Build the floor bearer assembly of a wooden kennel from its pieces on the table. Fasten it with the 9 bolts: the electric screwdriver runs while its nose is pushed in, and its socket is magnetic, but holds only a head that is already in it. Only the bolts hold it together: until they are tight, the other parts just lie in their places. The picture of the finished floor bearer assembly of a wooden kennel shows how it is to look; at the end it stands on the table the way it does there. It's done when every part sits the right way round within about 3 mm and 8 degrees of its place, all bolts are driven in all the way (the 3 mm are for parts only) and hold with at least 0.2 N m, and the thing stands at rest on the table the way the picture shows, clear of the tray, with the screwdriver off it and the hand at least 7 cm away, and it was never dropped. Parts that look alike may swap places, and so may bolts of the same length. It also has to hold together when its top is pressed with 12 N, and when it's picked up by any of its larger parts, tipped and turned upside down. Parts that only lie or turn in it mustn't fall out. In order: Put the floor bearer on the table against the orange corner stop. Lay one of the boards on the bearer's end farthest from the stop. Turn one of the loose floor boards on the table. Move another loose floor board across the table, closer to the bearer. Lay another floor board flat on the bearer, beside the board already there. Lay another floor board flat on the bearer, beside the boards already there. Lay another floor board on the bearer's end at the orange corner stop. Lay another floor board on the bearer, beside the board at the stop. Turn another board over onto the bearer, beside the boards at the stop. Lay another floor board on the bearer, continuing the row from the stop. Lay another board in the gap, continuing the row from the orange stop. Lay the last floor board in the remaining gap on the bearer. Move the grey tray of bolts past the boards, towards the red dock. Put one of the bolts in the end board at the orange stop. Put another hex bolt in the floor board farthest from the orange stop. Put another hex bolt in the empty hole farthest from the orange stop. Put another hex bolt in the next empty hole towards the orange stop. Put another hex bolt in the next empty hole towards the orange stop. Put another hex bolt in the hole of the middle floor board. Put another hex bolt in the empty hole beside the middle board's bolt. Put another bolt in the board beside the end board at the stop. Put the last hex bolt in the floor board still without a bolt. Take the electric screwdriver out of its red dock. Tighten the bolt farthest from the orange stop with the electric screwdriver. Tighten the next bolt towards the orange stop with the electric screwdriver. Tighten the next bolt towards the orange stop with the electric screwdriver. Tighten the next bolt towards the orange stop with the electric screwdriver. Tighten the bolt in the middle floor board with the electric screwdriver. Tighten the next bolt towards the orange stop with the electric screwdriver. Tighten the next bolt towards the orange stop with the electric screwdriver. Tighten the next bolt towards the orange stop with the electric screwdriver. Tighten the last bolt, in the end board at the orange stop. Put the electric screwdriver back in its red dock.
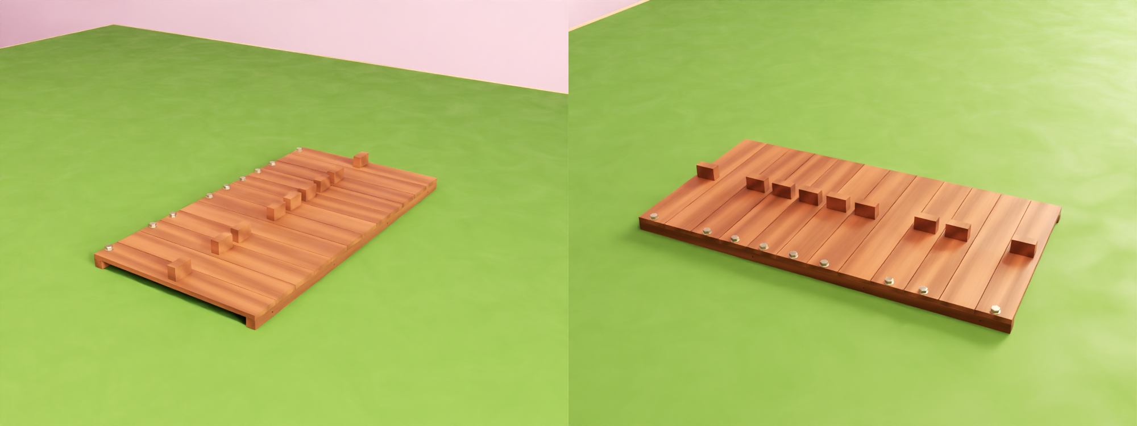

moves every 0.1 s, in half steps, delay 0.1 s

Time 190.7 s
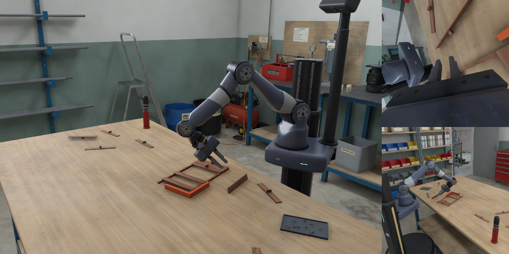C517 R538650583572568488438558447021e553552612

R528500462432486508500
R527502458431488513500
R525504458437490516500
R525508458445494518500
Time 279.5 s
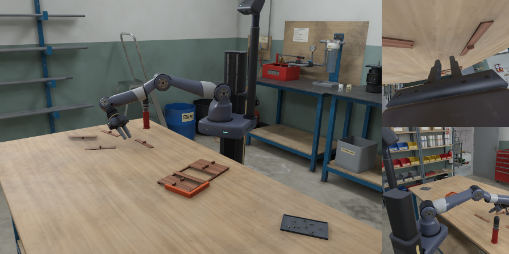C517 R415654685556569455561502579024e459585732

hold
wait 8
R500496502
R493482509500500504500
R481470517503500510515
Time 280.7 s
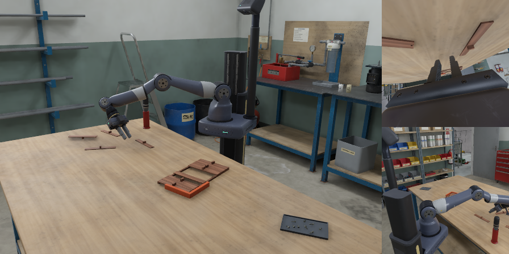C517 R414654686556570455561502579024e459584732

R456472531508498526500
R431482545515496543500
R417492553518492555500
R413502556522488561500
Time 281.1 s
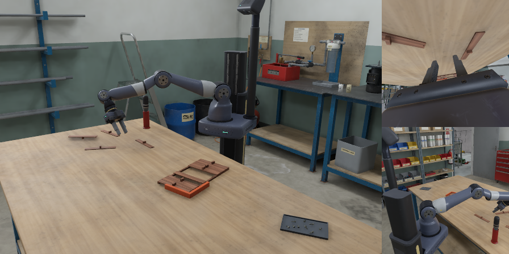C517 R403649693539584462558510581039e460577734

R415506556524482563500
R421506551524478561500
R419504551526474560500
R419500549528472556500
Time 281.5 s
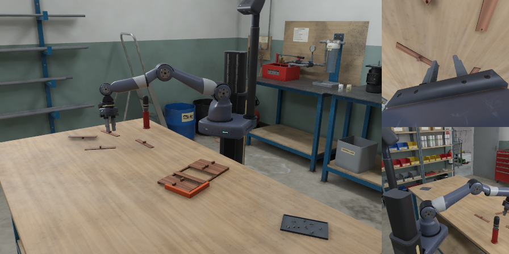C517 R384651705501598481538517591039e463568735

R417498549530470554500
R417500547529470552500
R425504545527472544500
R435510542522476535500
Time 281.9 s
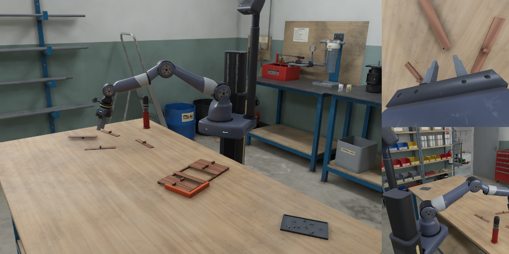C517 R366651715465594497512507599039e464567735

R460518527513486521500
R485522509
R496514502
R500504500500500502500
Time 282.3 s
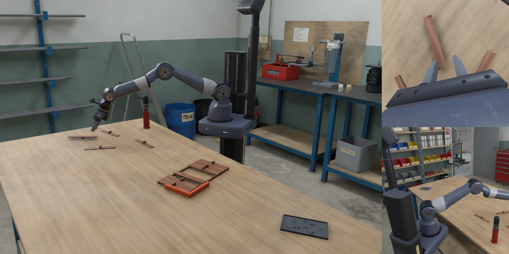C517 R358655720454589501503500600039e462571736

R502498500
hold
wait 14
R502498498
R503500492500498500500
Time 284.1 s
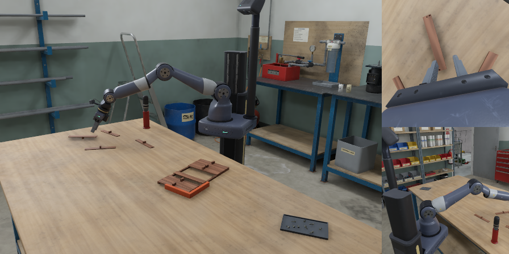C517 R358655720453588501503500600039e462571736

R503504486
R503508484500498500500
R503512486
R503516490500498500500
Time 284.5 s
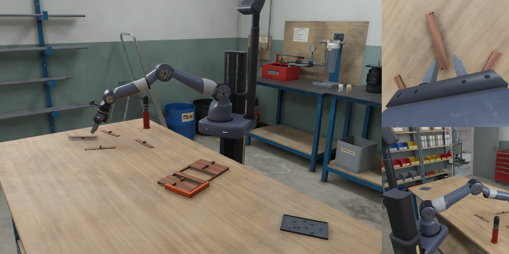C517 R358657717453588501501500600039e462572734

R503516492
R504512494
R502508496
R502508498
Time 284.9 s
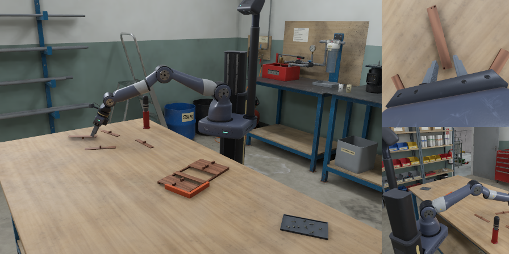C517 R359660715453588500500500600039e461574733

R502508500
hold
R502502502
hold
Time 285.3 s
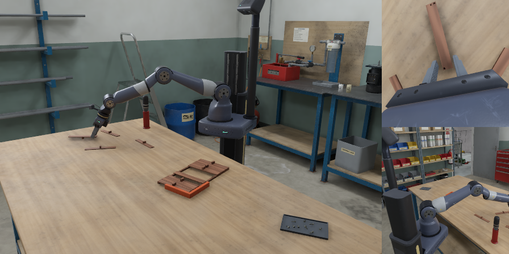C517 R359662715453588500500500600039e461575733

R502500502500500500494
R502498500
R502498500500500500494
hold
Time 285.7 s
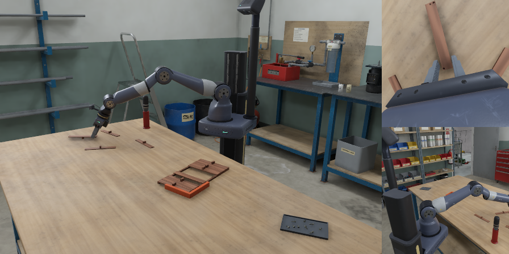C517 R359662715454589501500500600029e461575733

R502498500500500502494
hold
R502496500500500500494
hold
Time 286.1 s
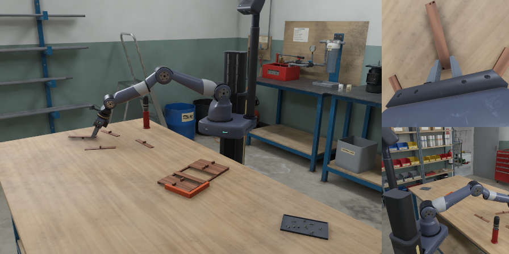C517 R359662715453588501500500600025e461575733

R502498502
hold
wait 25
R502496500
R502480502
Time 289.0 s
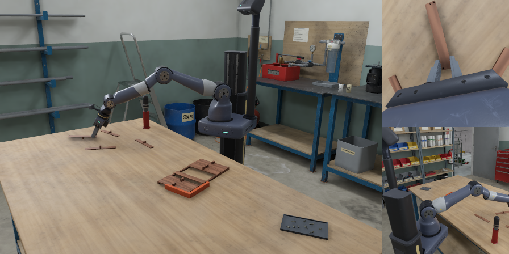C517 R359662715453588501501500600025e461575733

R504460502498498500500
R522446493492490495500
R541438481483480489500
R562450472475472486500
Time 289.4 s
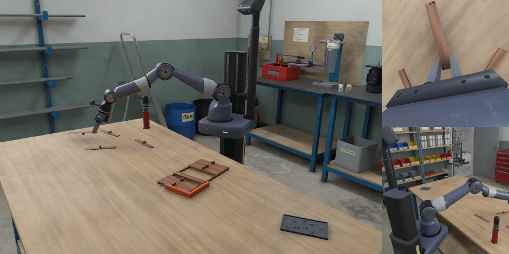C517 R363652713457590492493506600025e464566735

R578468463471466482500
R589482454469464480500
R595488450467462478500
R599494449465460478500
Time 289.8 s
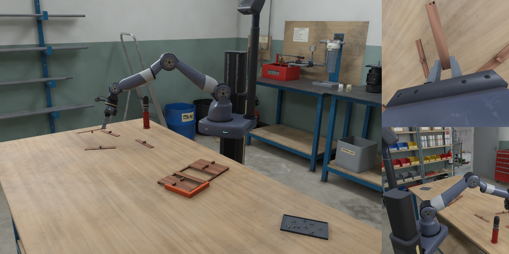C517 R381647704476589462470531591025e469555740

R601496449465458478500
R599500451465460478500
R595502456465462478500
R596508460467462480500
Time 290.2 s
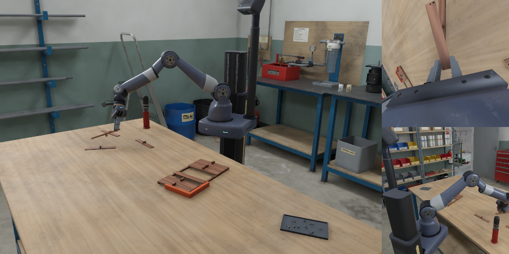C517 R402647693504577437454558567025e469554742

R592516462471466482500
R568528474477474485500
R545542487483480489500
R522540497490488493500
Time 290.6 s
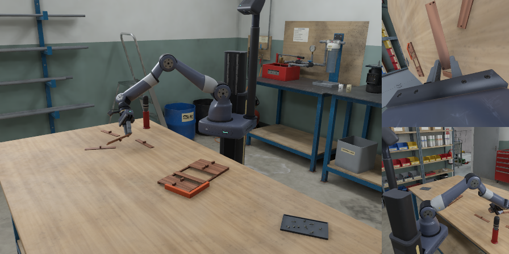C517 R417653687526563427449573545025e466561741

R508530499
R504516502
hold
hold
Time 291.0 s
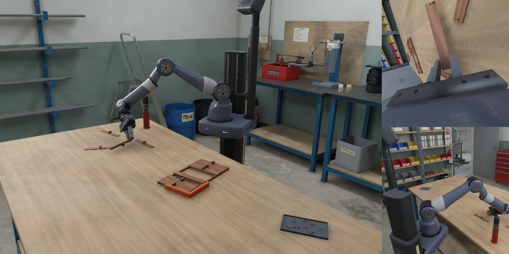C517 R418657688528562426449574543025e464565741

R500498500
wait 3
R502500500
R502504500
R502504500
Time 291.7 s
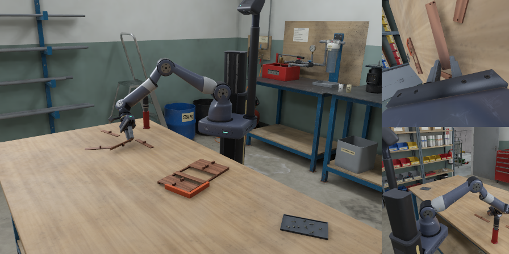C517 R418658687528562427449574543025e464565741

R500504500
R500504500
R500504500
R500504500
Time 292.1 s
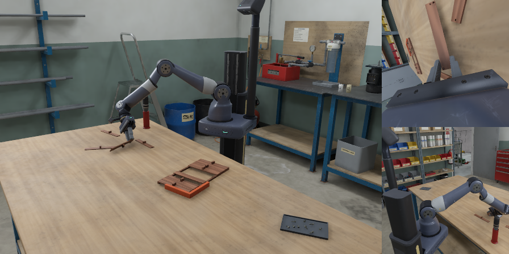C517 R418659687528562427449574543025e463566740

R502504502
R502502502
R502502502
R502504500
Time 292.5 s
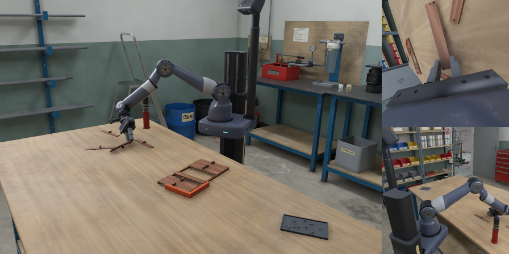C517 R418660688528562427449574543025e463567740

R502504500
R502504500
hold
hold
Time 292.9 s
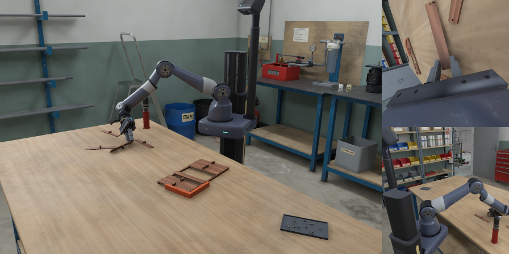C517 R418661687528561426449575543025e463567740

R502498500
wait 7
R500500502500500500514
R502498502500500500505
hold
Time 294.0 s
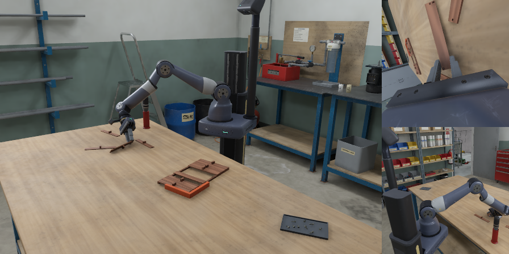C517 R418661688528562426449575543025e463567740

R502496500
R502494500
R500494502
R498494504
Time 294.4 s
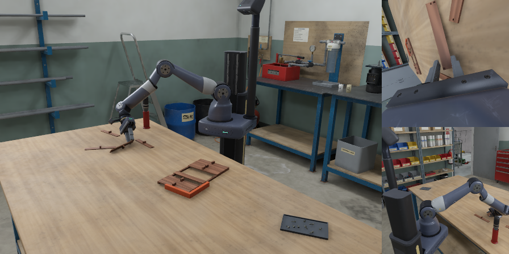C517 R418660688528562427449574543030e463567741

R498490506
R499484508
R499476510
R499470512
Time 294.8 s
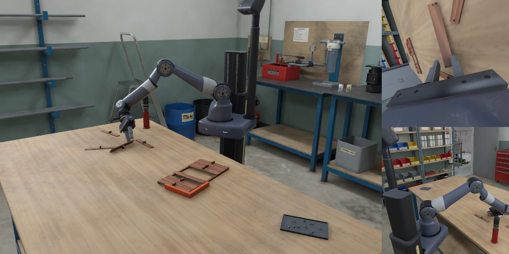C517 R417657689528562426449574543030e464565742

R499468510
R499470508
R498480504
R500492502
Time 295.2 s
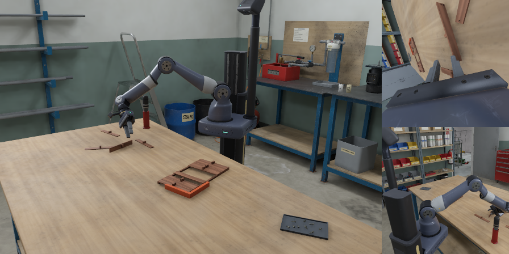C517 R417651691528562426449574543030e465561743

hold
hold
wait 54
R502490496504500500500
R501476490508502495494
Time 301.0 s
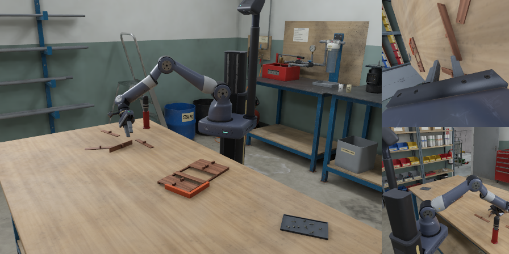C517 R417651691528563427449574544030e465561743

R501478486521506489500
R501492486541510479500
R501500488552516475500
R501504490559520478500
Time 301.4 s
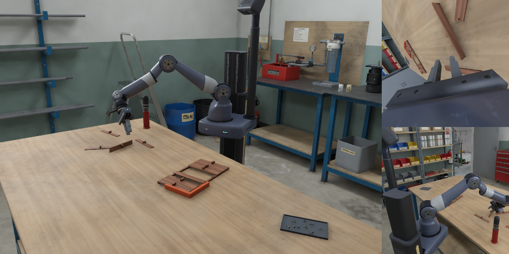C517 R417648688533576444464565566024e467559736

R501506490561524484500
R499506490562528492500
R497504492560530500503
R498502494559532508500
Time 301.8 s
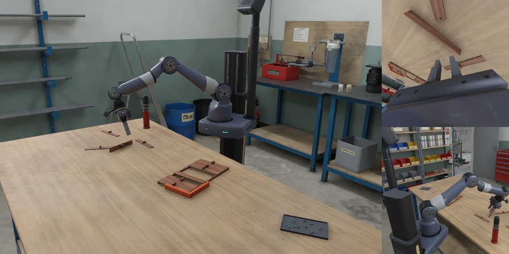C517 R416650686531592477484529594024e470560726

R495502492555536516500
R493500488552538525495
R491500489546538531500
R489500489541538539500
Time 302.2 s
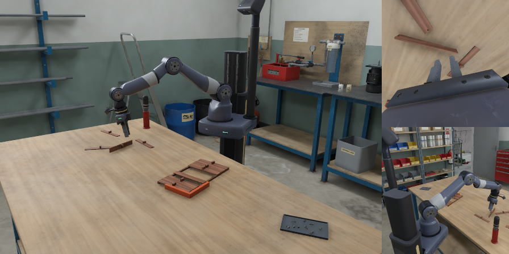C517 R414651683513599509511490599022e475559716

R489500489533536546500
R489500485525536552500
R489500483516534555500
R489502481508530558500
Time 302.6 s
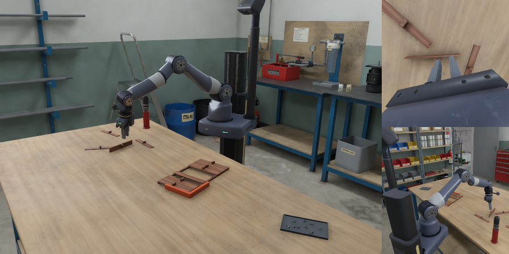C517 R411651680481594529543481588022e483556707

R489504481502524554500
R493504480497518544500
R495510484496510530500
R499520492
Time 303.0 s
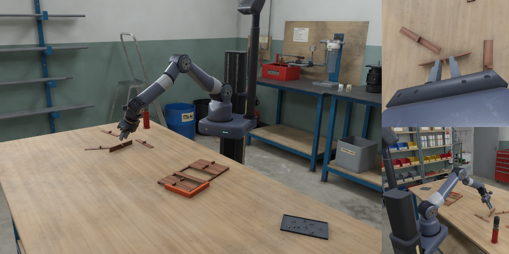C517 R409653676456583534558498581022e487555702

R500518498
hold
hold
R502498502
hold
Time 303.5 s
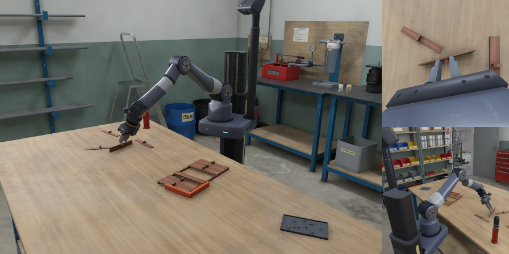C517 R409655675455583534559499581022e487557701

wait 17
R500504500
R500512500
R502518500
R502518500
